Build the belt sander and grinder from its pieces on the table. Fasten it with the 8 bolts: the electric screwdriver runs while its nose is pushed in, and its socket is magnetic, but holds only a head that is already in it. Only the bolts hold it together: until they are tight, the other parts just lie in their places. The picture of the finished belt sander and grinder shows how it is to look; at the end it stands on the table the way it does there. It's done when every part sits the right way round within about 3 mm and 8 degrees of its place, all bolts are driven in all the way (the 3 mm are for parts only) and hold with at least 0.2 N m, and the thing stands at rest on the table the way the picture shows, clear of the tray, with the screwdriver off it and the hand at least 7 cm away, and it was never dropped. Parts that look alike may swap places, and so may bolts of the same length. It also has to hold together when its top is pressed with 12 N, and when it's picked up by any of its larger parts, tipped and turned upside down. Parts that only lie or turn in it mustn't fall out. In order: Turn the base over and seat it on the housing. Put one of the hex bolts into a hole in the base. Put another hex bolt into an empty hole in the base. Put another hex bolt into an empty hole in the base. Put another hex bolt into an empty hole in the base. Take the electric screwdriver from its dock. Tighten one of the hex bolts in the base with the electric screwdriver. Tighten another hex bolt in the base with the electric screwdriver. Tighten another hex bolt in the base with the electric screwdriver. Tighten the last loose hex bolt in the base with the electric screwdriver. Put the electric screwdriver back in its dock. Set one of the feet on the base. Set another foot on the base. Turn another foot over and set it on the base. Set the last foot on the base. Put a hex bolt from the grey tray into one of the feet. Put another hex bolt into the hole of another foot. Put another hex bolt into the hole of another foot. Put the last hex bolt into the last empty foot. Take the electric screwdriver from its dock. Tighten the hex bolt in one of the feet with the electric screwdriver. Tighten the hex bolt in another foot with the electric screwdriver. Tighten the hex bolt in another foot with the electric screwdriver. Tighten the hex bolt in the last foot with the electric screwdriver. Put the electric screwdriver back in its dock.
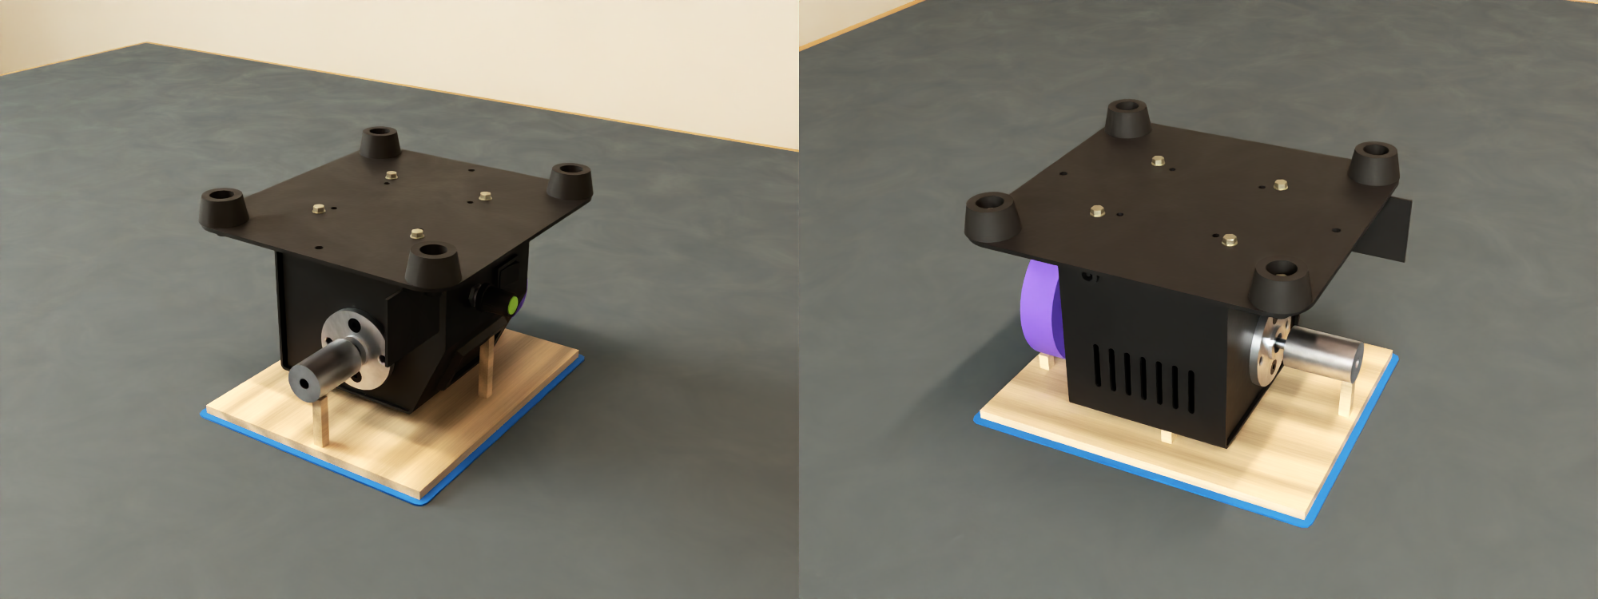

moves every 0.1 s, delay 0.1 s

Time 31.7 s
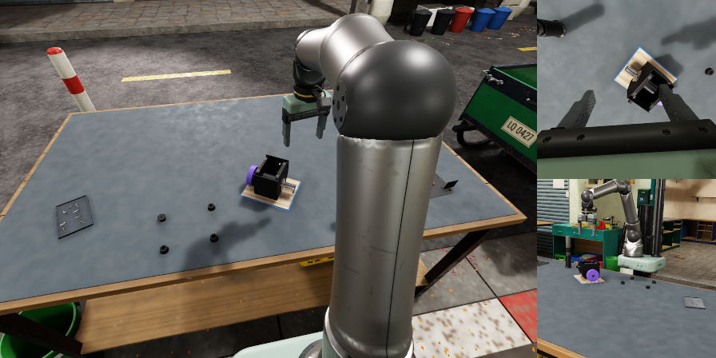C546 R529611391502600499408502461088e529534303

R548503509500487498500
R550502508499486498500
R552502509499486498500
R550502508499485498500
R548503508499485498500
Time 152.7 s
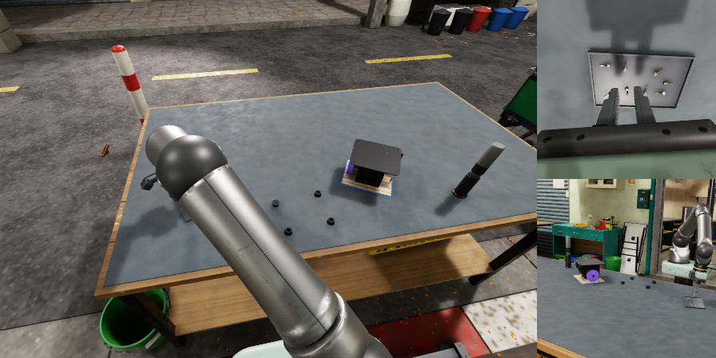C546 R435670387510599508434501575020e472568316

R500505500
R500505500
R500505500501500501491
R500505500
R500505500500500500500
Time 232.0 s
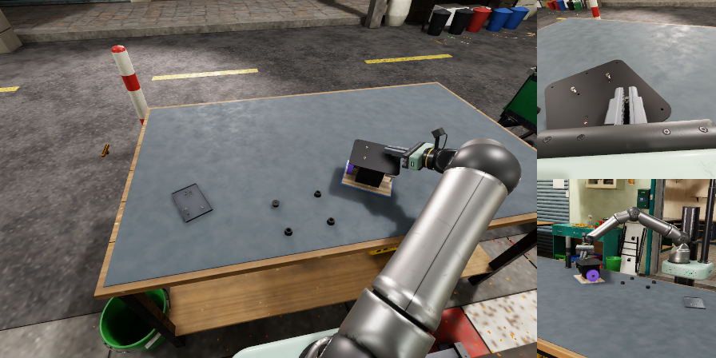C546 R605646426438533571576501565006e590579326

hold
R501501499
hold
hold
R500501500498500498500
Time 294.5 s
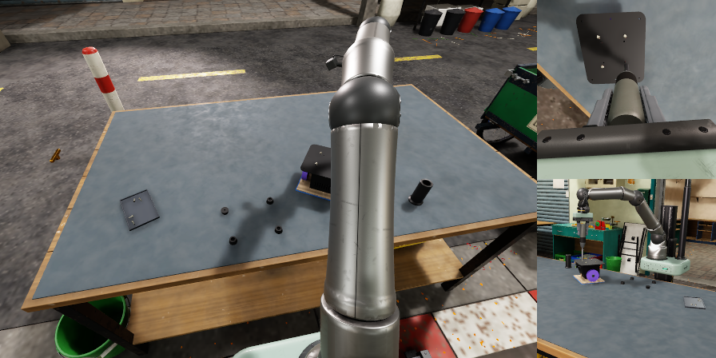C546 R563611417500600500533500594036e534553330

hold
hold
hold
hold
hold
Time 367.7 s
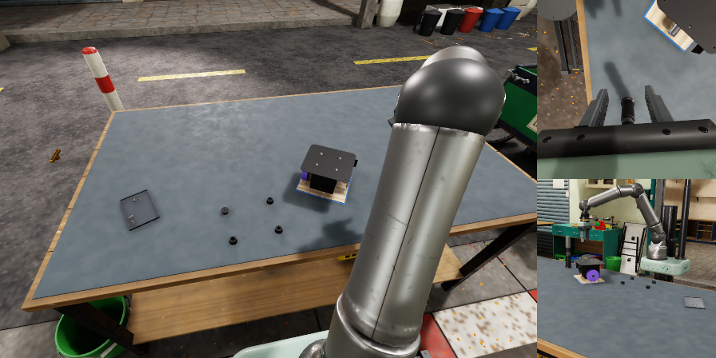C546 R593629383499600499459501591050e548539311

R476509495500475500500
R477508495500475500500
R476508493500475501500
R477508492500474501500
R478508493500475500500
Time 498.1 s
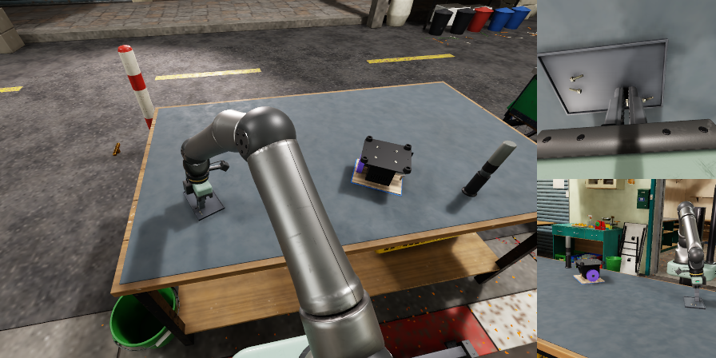C546 R442677385489599494554501416006e499567334

R502489499500500499500
R509480501501500498500
R526479507502499495500
R541483512502498492500
R547487513502498490500
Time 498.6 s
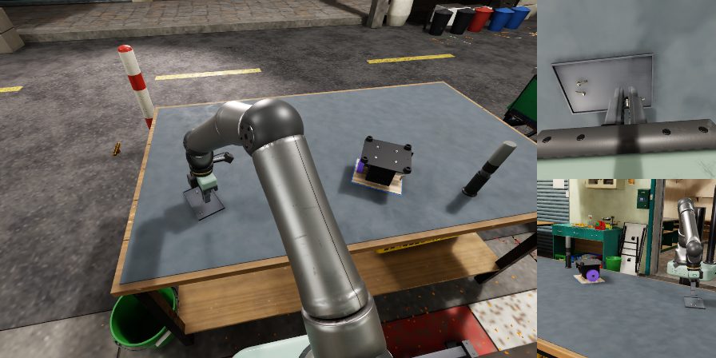C546 R453668388496600496555499416006e503560331

R549489514503499488500
R550489514503499486500
R552488514504500486500
R554487514504501485500
R554486514504501484500
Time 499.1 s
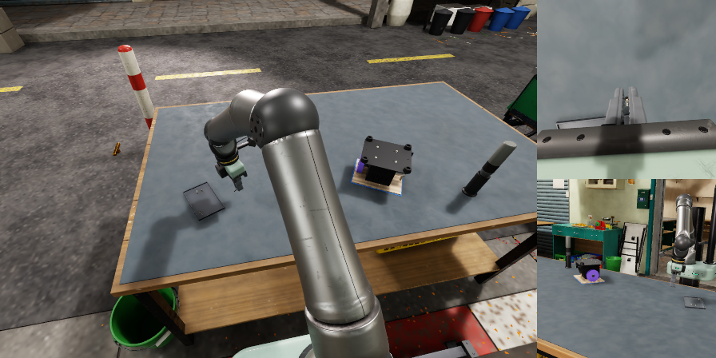C546 R482661396521598503554491416006e506555328

R552488514505502482500
R551488514505503482500
R551488514506503482500
R553488514506504482500
R552486514507505482500
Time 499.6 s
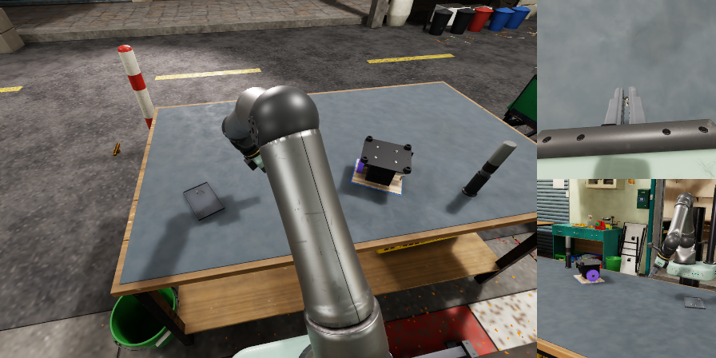C546 R511654403552585510545482412006e505555327

R552486515508505482500
R552488514508505482500
R552490514509505483500
R551489514510504483500
R551487514510504484500
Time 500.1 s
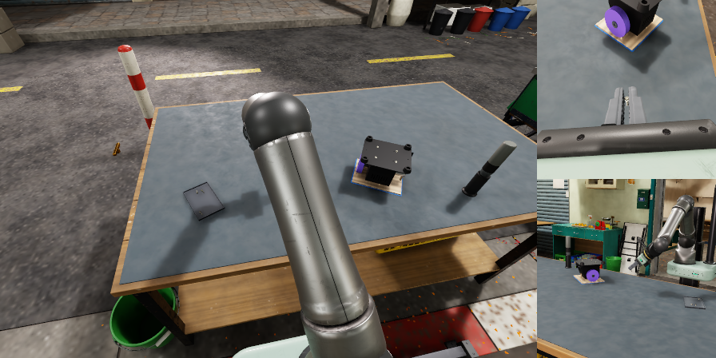C546 R541647411578561515530485406006e503559330

R550487514510504485500
R548488513510504487500
R547488513509503488500
R546489512508502489500
R545490510508502491500
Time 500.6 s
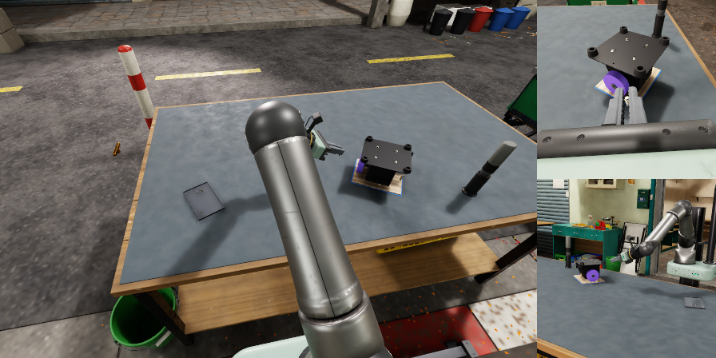C546 R568640418591537518521496402006e503566336

R539493509506501493500
R527499506
R513503504501500499500
R505502501
hold
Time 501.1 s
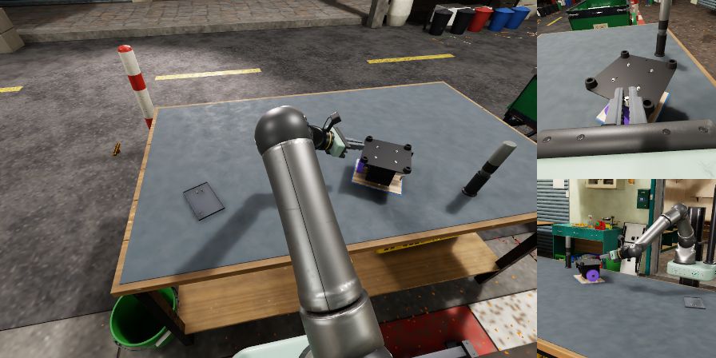C546 R581639421594530518519500402006e506570340

R500500500
hold
hold
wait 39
R502500496
R505500490
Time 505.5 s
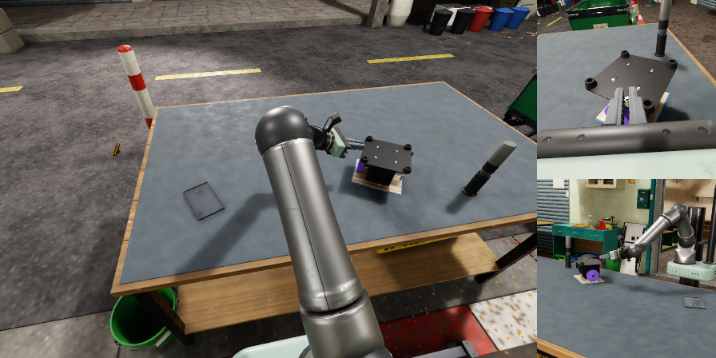C546 R581639421594530518519500402006e506570339

R507502486
R507504485
R506505488
R503507494
R500507499
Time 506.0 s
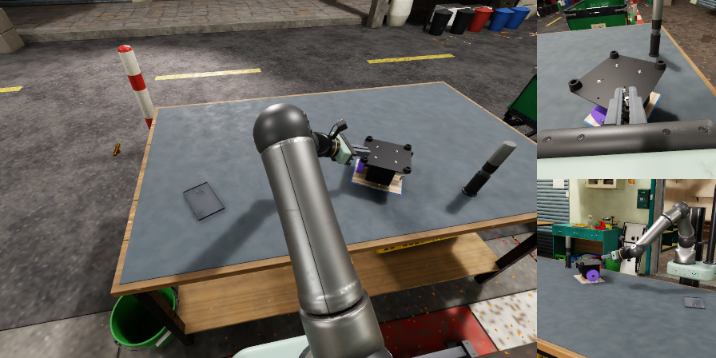C546 R584641414594530519519500402006e506568338

R500504500
hold
hold
hold
Re496501499
hold
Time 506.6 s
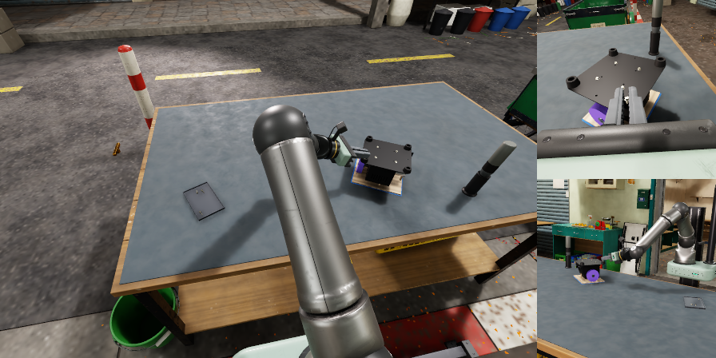C546 R584642414594530518519500402006e505568338

hold
hold
R500500500
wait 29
R500500500499500501500
R500501500498500502500
R500501500498500501500
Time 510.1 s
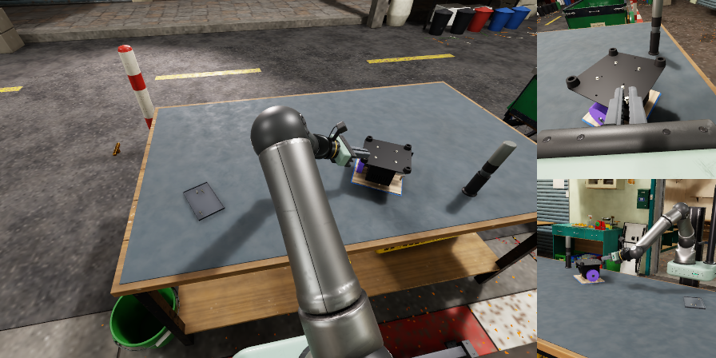C546 R584642414593531518519499402006e505568338

hold
R500501500
R500502500
hold
hold
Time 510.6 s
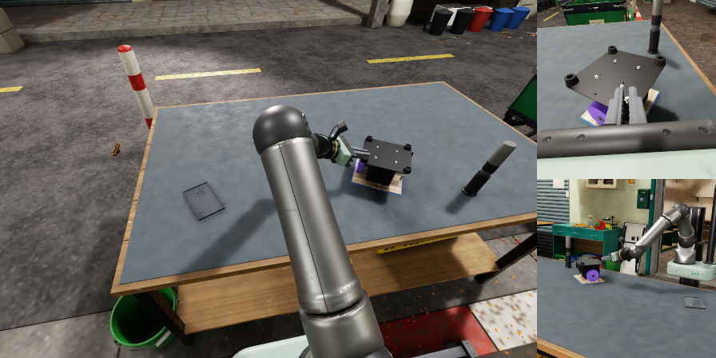C546 R584643414593531518519498402006e506568338

R500501500499500501500
R500502501498500502500
hold
hold
R501501501500500501500
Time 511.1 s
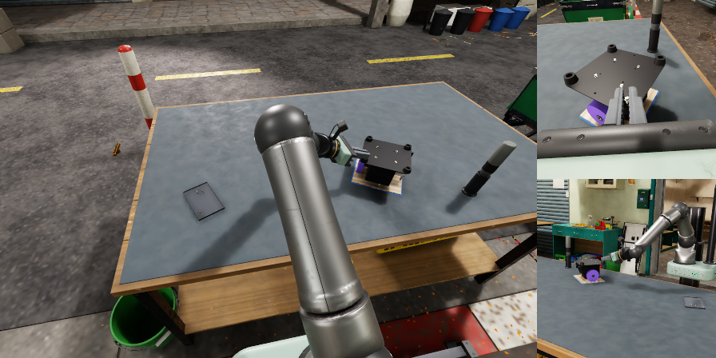C546 R584643415593533517519496402006e506568338

hold
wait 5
R501501500
hold
hold
R500499501
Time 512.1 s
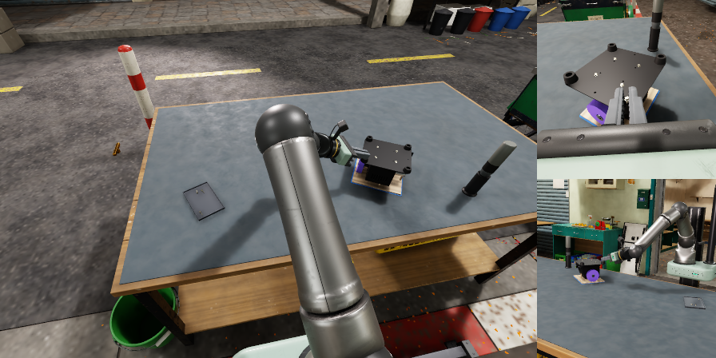C546 R585644414593534517519497402006e507568338

R499499501
R498500500
R498500499
R499500498
R500500498
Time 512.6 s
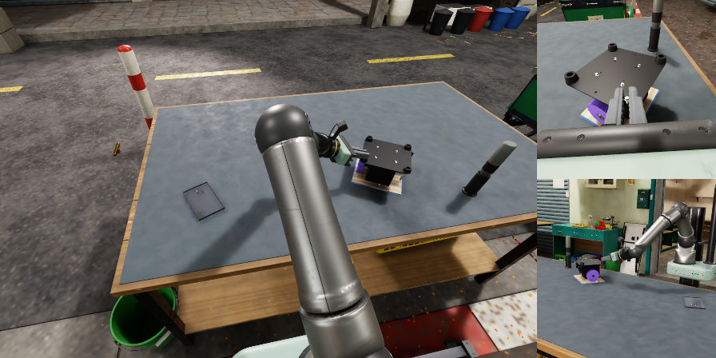C546 R584643414593534517519497402006e506568338

R501500499
R502500499
R502500500
R502500501
hold
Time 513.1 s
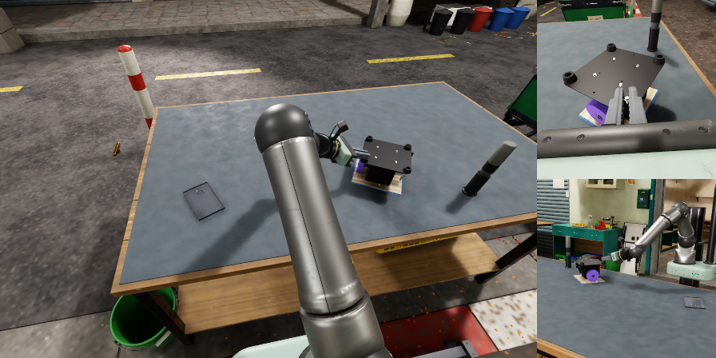C546 R585643414593534517519497402006e507568338

R500500501
R498500501
R499500500501500499500
hold
hold
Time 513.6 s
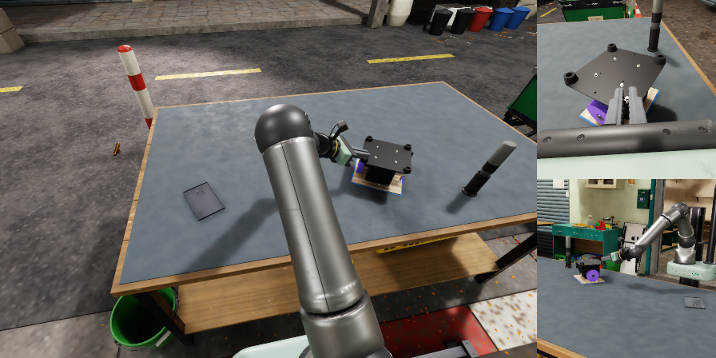C546 R584643414593533517519497402006e506568338

R500501501499500501500
hold
R501500500
hold
hold
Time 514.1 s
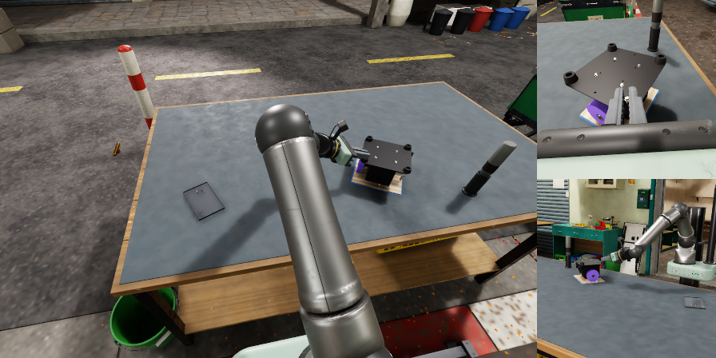C546 R585644414593534517519497402006e507568338

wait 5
R500500500501500499500
R500500500502500498500
hold
hold
hold
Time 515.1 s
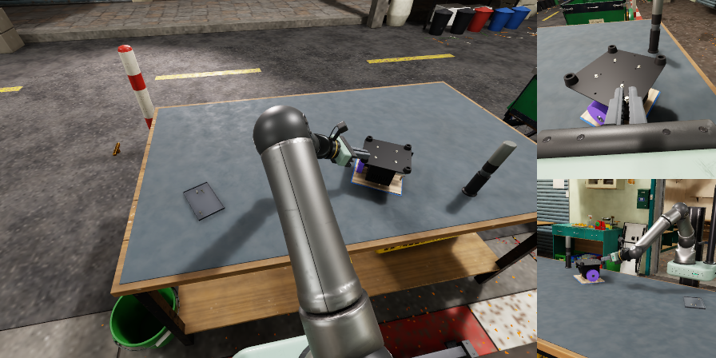C546 R585643414593532517519498402006e506569338

R499500500500500500514
R500500500500500500504
hold
R500498500
R500497500
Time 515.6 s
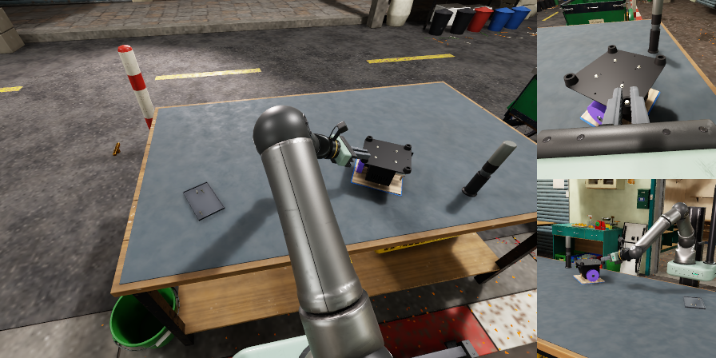C546 R585643414593532517519498402010e506568338

R500496500
R500496500
hold
R500500500500500500516
hold
